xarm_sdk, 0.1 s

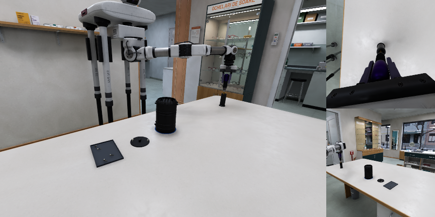R 674 538 194, 0 0 -100, 87 50 0, 35. Base. Camera 1242 -581 377, -71 62 -34, 65 76 3
arm.set_servo_cartesian([673.7, 538.4, 194.5, 179.9, -0.2, 120.1])
arm.set_gripper_position(271)
base.move(0.0, 0.0, 0.0)

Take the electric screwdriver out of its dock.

arm.set_servo_cartesian([672.7, 538.2, 249.5, 179.9, -0.2, 120.2])
arm.set_gripper_position(197)
